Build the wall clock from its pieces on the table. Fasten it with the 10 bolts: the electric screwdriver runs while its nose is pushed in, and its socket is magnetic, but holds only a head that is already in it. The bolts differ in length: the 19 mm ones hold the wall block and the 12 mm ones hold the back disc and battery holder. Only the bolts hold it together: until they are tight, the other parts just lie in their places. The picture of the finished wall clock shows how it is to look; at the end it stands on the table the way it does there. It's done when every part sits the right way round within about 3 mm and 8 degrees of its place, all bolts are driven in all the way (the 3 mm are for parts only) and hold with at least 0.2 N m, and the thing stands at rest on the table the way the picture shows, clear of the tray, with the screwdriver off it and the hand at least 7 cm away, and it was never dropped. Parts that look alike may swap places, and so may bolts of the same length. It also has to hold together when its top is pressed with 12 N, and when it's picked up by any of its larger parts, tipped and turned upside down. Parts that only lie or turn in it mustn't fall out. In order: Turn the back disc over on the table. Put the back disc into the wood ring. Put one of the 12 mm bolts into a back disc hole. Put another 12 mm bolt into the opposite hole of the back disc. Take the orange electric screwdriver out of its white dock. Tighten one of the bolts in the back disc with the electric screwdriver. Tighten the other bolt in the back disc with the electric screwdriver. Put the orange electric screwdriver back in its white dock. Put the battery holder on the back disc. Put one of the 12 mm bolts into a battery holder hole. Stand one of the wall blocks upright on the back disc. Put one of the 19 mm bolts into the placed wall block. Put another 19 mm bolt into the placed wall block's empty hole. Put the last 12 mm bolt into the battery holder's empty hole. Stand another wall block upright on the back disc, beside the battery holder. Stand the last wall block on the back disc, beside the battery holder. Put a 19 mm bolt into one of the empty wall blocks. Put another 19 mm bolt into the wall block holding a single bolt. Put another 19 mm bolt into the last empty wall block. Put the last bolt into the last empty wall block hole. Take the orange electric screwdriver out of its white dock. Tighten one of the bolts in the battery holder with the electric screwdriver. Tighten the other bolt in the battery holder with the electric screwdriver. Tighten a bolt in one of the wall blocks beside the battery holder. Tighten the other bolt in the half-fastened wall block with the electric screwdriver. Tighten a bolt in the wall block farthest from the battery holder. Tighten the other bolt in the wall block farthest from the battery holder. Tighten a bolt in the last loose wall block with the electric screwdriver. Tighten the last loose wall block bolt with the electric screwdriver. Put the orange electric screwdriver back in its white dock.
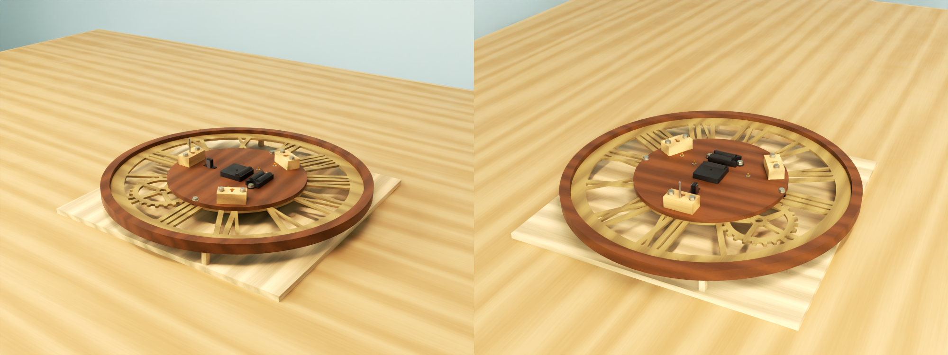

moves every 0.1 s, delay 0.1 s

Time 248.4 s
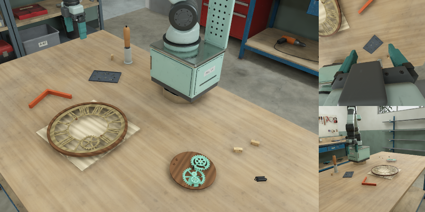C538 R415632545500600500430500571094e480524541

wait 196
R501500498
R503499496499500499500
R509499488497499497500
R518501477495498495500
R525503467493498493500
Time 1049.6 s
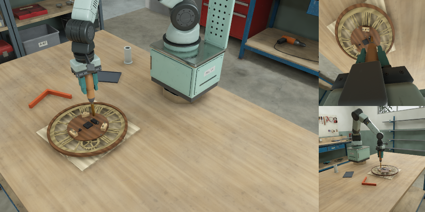C538 R440655472500600500582500557034e462540527

R492503495
R493504495
R497504498
R499504500
R500503500
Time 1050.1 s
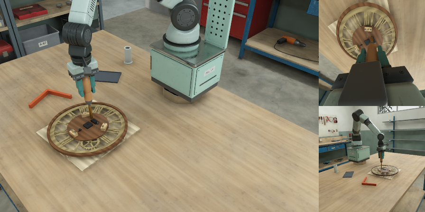C538 R437657470500600500582500557034e460542525

R500503500
R500504500
hold
R500503501
hold
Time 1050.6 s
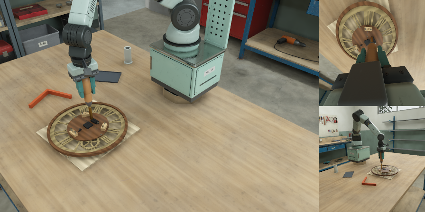C538 R437658470500600500582500557034e459543525

R500503500
hold
R500503500
hold
R500503500
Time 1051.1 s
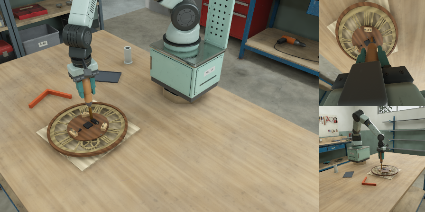C538 R437659470500600500582499557034e459543524

R500503500
R500504500
hold
hold
R500503501
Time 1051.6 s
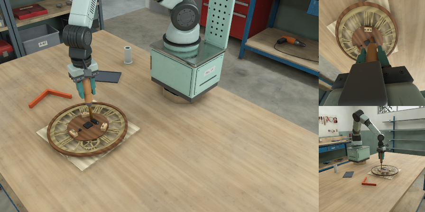C538 R437659470500600500582499557034e459543524

hold
hold
R500504501
hold
hold
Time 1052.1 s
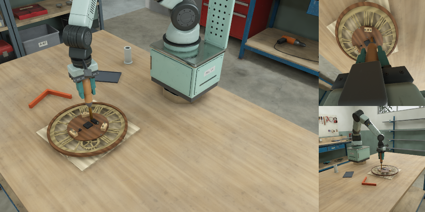C538 R437659470500600500582500558034e459543524

hold
hold
R500504501
hold
hold
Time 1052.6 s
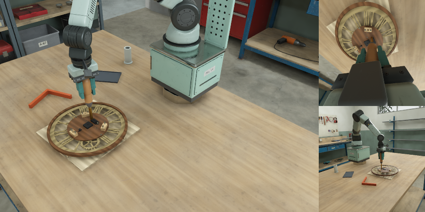C538 R437660470500600500582500557034e459544524

hold
R500504501
hold
hold
hold
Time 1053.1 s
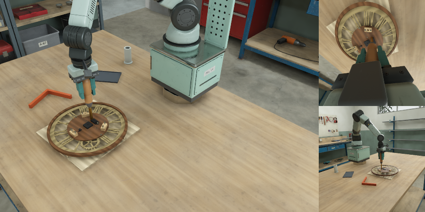C538 R437660470500600500582500558034e459544524

hold
R500504501
hold
hold
hold
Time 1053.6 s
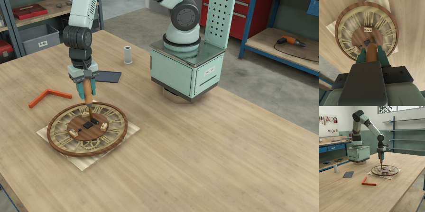C538 R437660470500600500582500558034e459544524

R500504501
hold
hold
hold
R499504501
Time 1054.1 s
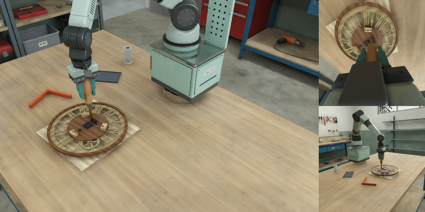C538 R437660470500600500582500558034e459544524

hold
R500504501
hold
hold
hold
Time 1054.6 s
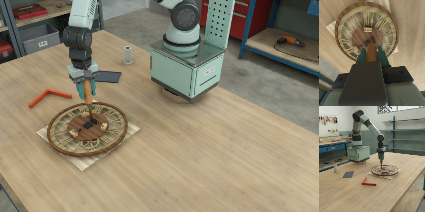C538 R437660470500600500582500558034e459544524

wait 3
Re568471396
R500500501500499500500
R499501501500500499500
hold
hold
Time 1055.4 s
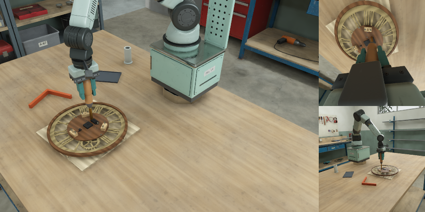C538 R437660470500600499581500558034e461542522

hold
R500502501
R500501501
R500498501501499500500
R501492501501497500500
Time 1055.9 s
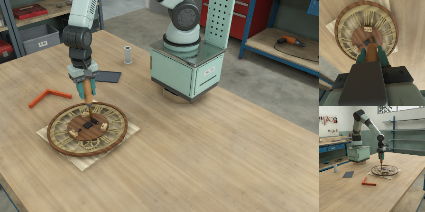C538 R437660470501600500581500558034e461542522

R501487502501495501500
R500484501501494501500
R500488501500496500500
R500494501500498500500
hold
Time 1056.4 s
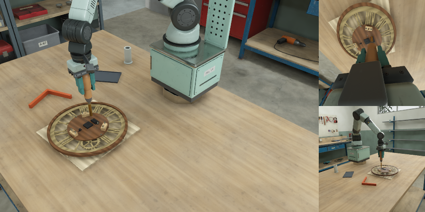C538 R437654471500600501577500564034e463539524

hold
hold
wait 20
R501499499
R504499496
R509500492
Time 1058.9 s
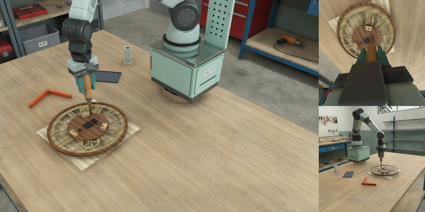C538 R438654470500600501576500565034e463539524

R515501487
R515503486
R510503489
R505502495
R502501498
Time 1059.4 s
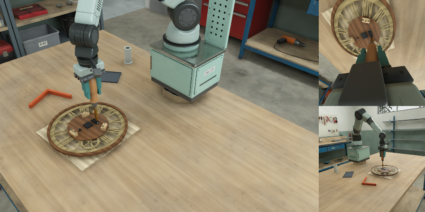C538 R444655465500600501576500565034e465539519

hold
hold
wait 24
R500501499
R501503499
R501504500
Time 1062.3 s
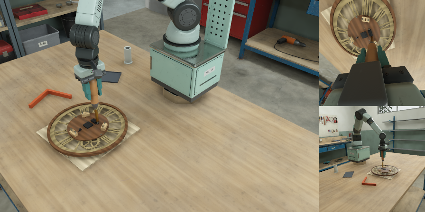C538 R444656464500600501576500565034e465539518

R500504500
R500504500
R500504500
R500505501
hold
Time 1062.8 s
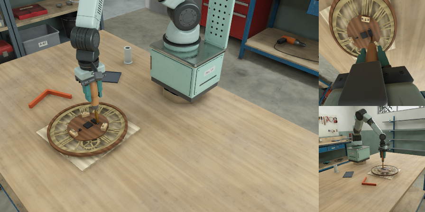C538 R444658464500600501576500565034e464540517

hold
R501503500
hold
R500504501
hold
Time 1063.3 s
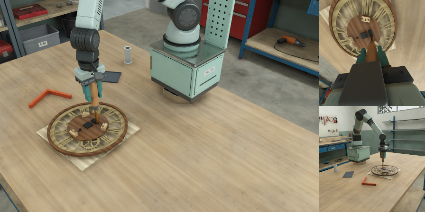C538 R444658464499600500576500565034e464540517

hold
hold
R501503500
R501504500
R501504500
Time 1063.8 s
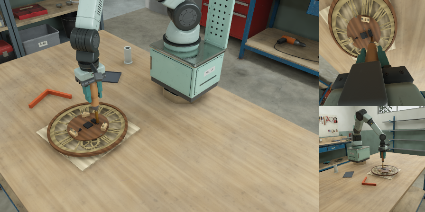C538 R444659464500600501576499565034e464540516

R501503500
R501503499
hold
hold
R501503499
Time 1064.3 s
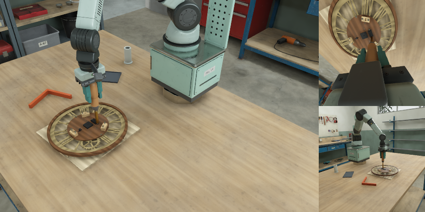C538 R444659464499600500576500565034e464541517

hold
hold
hold
R502503499
hold
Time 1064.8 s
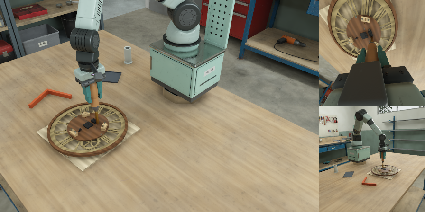C538 R444659464500600500576500565034e463541517

hold
R500504500
hold
hold
hold
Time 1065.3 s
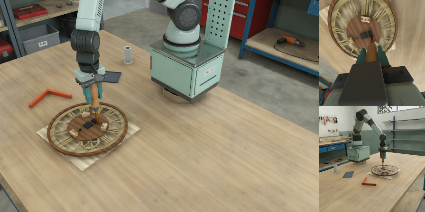C538 R444660464500600501576500565034e464541516

hold
hold
hold
R501504500
hold
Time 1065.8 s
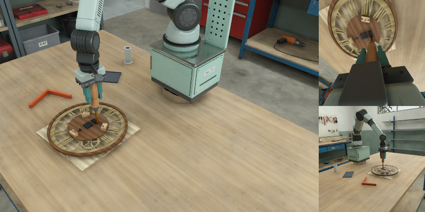C538 R444660464500600501576500565034e464541516

hold
hold
hold
hold
R500504500
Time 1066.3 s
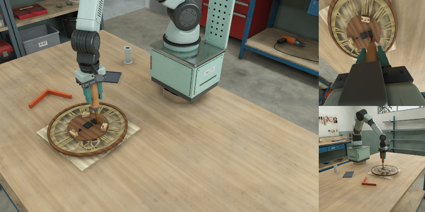C538 R445660464499600501576500565034e464541515

hold
hold
hold
hold
hold
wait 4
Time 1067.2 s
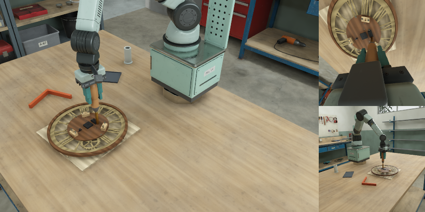C538 R444660464500600501576500565034e463541515

Re567479416
R501496500499497499500
R501482500500493500500
R498473499501491499500
R498482498501494499500
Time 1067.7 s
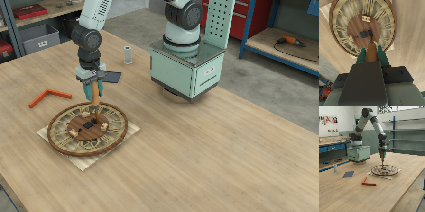C538 R444655464499600499571501570034e481534499

hold
hold
hold
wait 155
R502498499
R505496498
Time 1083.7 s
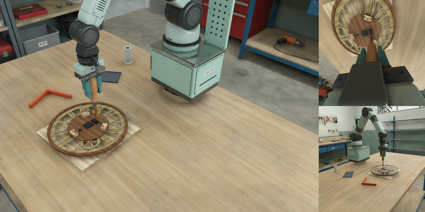C538 R445653464500600500569500572034e483532499

R510496497
R517496494
R517497493
R512499495
R507501498
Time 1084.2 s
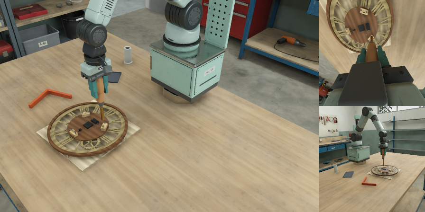C538 R451652461500600500569500572034e488530498

hold
hold
hold
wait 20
R500501500
R500503499
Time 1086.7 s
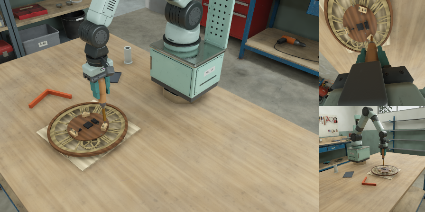C538 R453652461500600500569500572034e488530498

R500504499
R499503500
R499503500
R500504500
R501505500
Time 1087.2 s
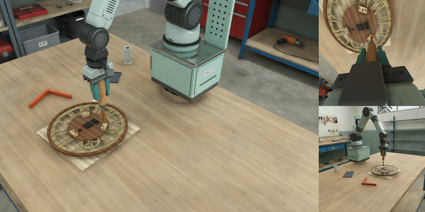C538 R452654461500600500569500572034e487531497

hold
hold
R502503500
R502504500
hold
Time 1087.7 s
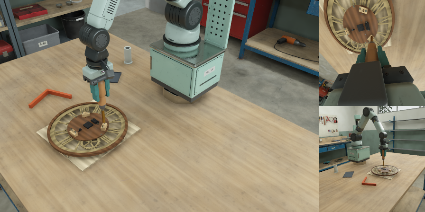C538 R452655461499600500569501572034e487531496

hold
R502504500
hold
hold
R503504500
